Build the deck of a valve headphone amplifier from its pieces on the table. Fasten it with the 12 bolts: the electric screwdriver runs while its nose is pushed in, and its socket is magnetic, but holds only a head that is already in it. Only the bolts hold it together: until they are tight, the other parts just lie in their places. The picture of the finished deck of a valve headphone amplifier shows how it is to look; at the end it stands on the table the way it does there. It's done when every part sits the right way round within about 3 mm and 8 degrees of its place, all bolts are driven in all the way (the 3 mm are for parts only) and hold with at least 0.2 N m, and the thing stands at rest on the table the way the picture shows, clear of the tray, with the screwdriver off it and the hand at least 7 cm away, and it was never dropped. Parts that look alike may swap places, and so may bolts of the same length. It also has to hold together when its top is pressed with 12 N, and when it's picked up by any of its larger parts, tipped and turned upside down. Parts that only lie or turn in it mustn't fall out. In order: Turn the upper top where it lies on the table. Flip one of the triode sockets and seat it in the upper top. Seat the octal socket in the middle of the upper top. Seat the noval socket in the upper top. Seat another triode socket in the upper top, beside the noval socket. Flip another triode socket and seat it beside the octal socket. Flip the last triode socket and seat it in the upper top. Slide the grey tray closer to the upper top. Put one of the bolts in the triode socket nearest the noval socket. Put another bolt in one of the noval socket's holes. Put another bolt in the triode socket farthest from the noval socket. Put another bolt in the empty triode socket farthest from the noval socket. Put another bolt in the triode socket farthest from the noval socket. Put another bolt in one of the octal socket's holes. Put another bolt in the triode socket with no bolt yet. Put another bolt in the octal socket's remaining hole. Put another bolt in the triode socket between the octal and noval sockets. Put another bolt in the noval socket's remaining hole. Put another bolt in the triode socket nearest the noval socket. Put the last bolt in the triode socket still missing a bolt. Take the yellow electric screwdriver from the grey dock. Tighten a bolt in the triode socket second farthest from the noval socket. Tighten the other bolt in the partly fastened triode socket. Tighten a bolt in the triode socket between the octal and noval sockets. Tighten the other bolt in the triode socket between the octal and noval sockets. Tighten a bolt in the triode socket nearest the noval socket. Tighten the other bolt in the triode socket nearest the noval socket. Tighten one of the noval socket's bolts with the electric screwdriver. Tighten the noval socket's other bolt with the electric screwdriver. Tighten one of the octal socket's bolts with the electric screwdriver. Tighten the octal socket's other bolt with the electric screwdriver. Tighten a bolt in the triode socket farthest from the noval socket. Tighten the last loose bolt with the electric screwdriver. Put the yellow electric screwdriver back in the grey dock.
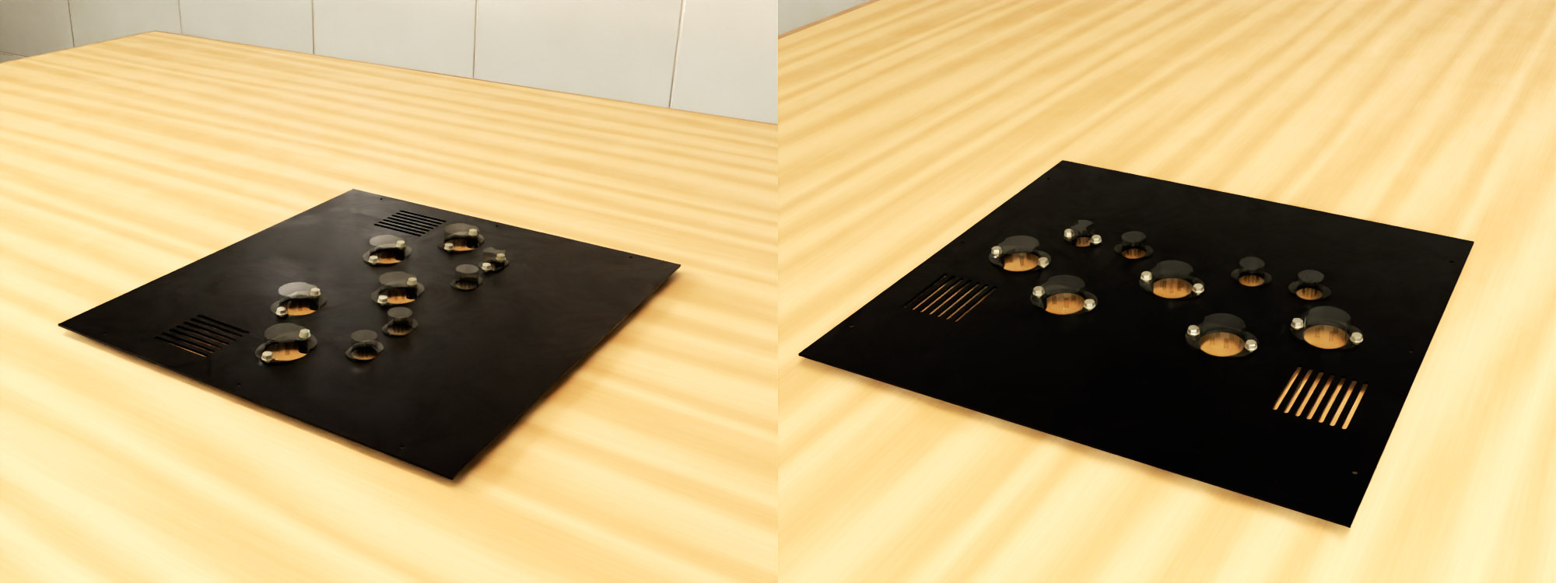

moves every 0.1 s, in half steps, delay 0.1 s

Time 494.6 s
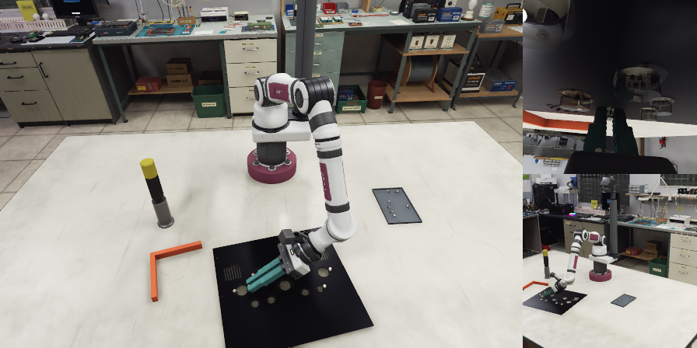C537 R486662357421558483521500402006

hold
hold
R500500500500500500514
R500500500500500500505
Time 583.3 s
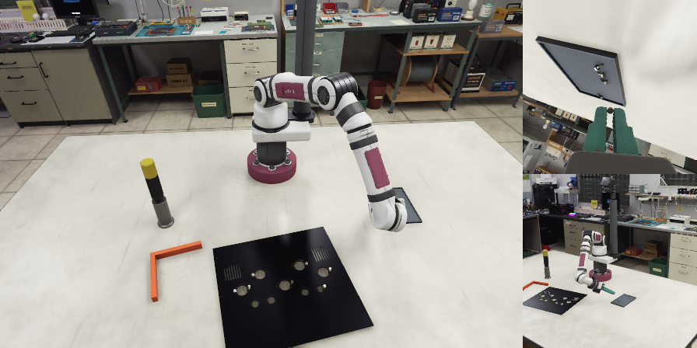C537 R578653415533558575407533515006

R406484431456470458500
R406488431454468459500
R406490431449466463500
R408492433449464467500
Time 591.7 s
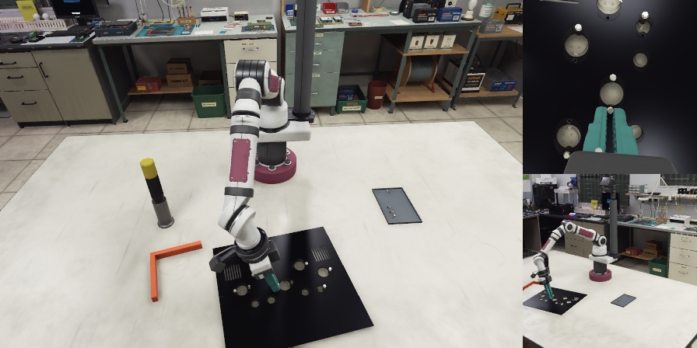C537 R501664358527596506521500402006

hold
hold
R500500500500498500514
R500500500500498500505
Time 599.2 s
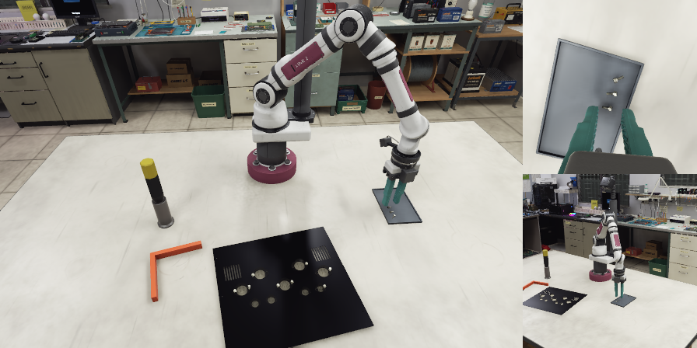C537 R587661422499600500403499478024

hold
hold
hold
hold
hold
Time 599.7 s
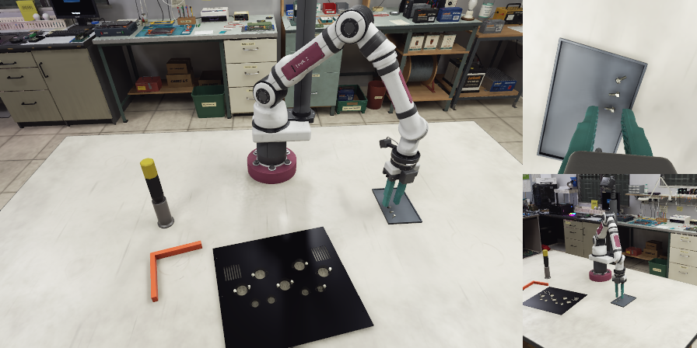C537 R587662422500600500403500478024

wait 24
R500500500500500500493
R500506500
R500512500
R500516500
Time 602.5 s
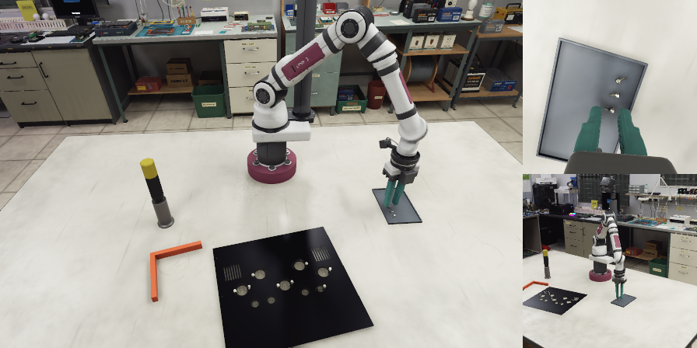C537 R587662422500600500403500478017

R500516500
R500514500
R500512500
R500508500
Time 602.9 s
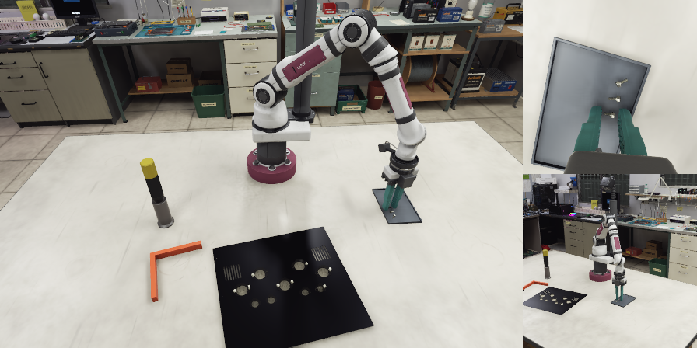C537 R587665422500600500403500478017

hold
R500504500500500500483
hold
hold
hold
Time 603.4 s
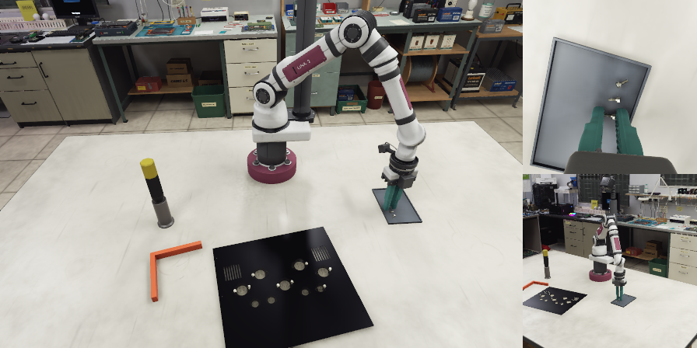C537 R587666422500600500403500478012

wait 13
R500502500
R500492500
R500474500
R507468495500488500500
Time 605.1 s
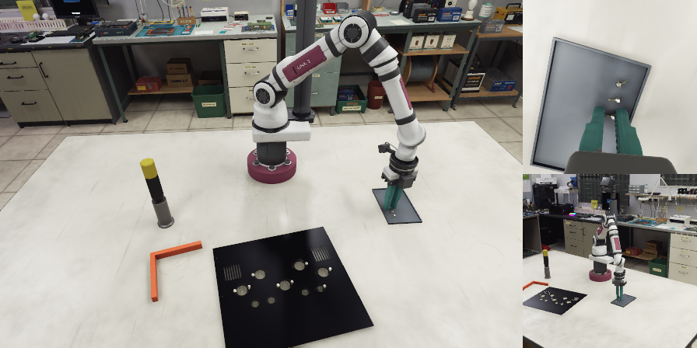C537 R587665422500600500403500478011

R515474487500470500500
R524488480500456500500
R526504476500450500500
R524518480500456500500
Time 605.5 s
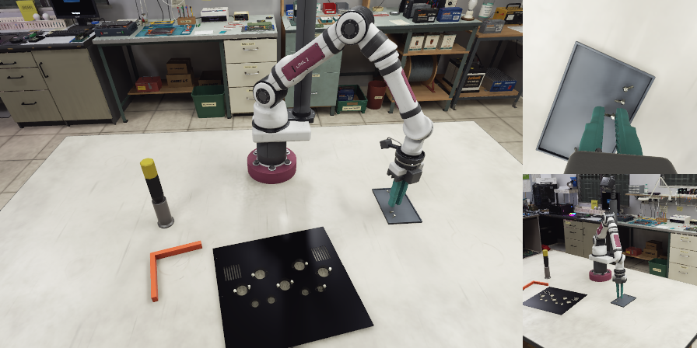C537 R590660420500600500408500461011

R517526486500470500500
R509522493498484500500
R504516498
R502510500
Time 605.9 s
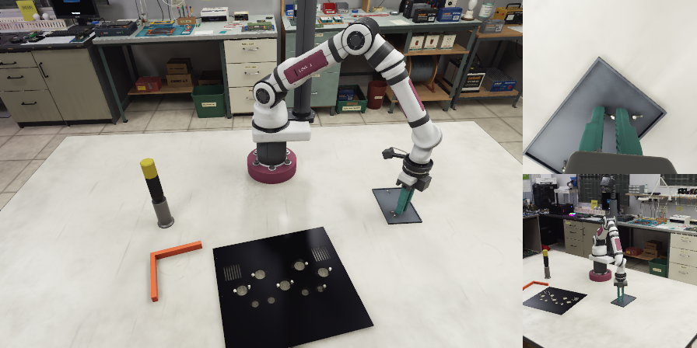C537 R594664417500600501420500440011

R500506500
hold
hold
hold
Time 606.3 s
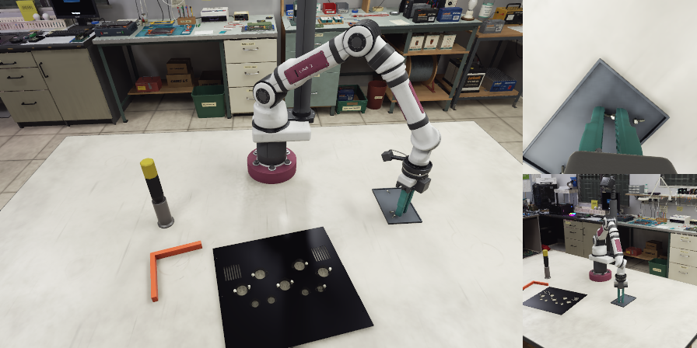C537 R594666417500600500420500440011

hold
hold
R500502500500500500514
R500502500500500500506
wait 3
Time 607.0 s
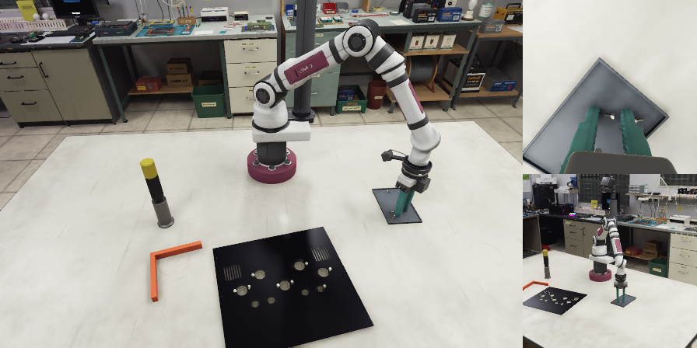C537 R594666417500600500420500440018

hold
hold
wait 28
R500498500
R498482500502504500500
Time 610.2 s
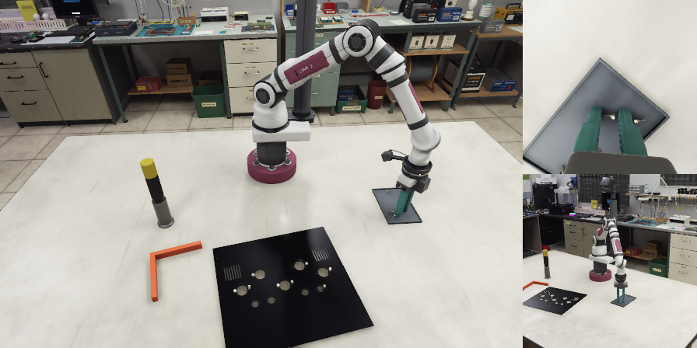C537 R594666417500600500420500440017

R498468500506512499500
R496470498516530496500
R496480496529546495500
R496486496537556493500
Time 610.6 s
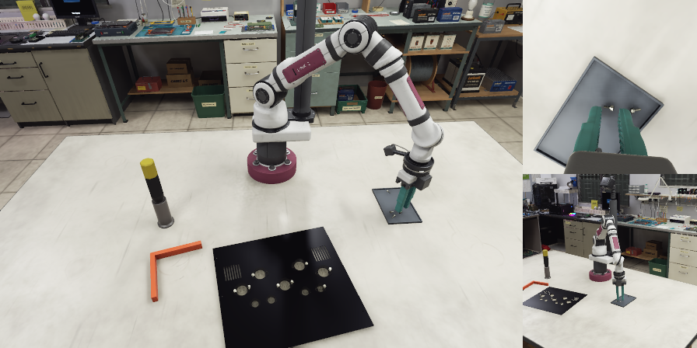C537 R593661417503600508412506452017

R496490498539558492500
R494492499541558490500
R492492497541558490500
R494494497543556490500
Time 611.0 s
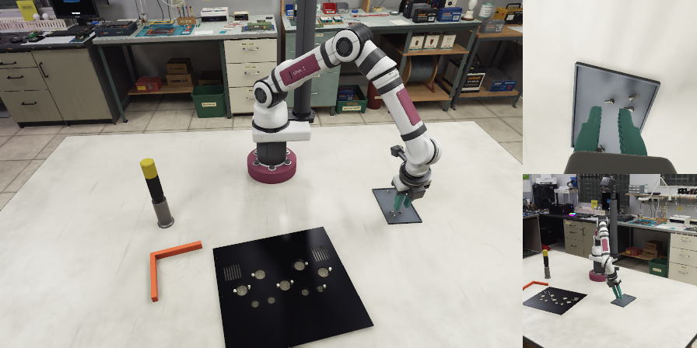C537 R592658416517593531402519495017

R494496497545554490500
R496496498545554490500
R496496498545554490500
R496496498547554488500
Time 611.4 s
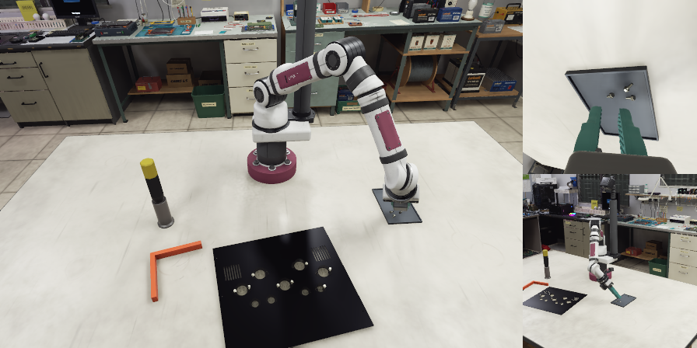C537 R591657415538579548410520539017

R496498498547552488500
R498502498547550488500
R502510498541546490500
R504522500531532493500
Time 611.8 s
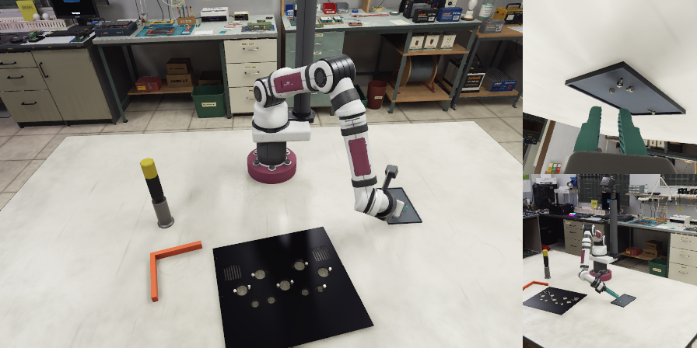C537 R591657415563558552432507573017

R506528503518520496500
R504520502
hold
hold
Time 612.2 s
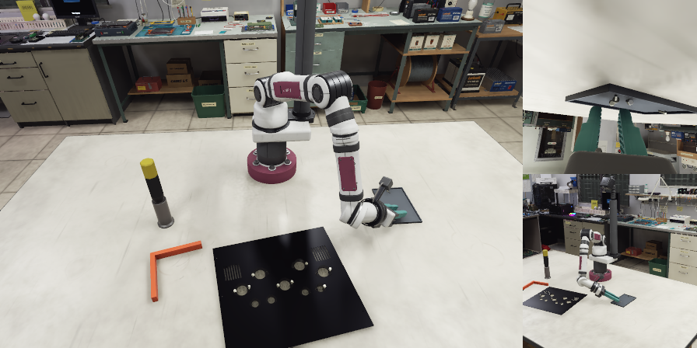C537 R592661415571550550442500582017

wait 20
R500500500500500500494
R504502502
R507506507500498500500
R509510509500496500500
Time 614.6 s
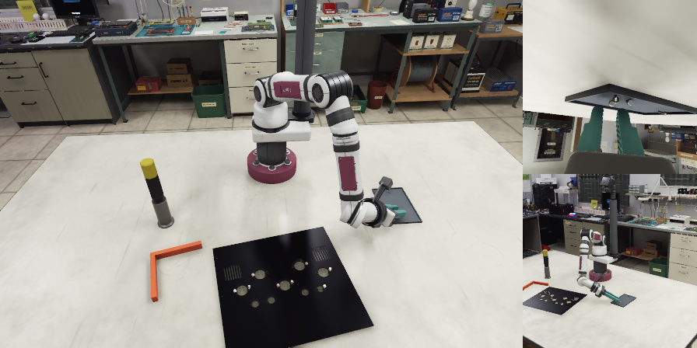C537 R592661415570550550442500581011

R509512509
R509510507
R508508505
hold
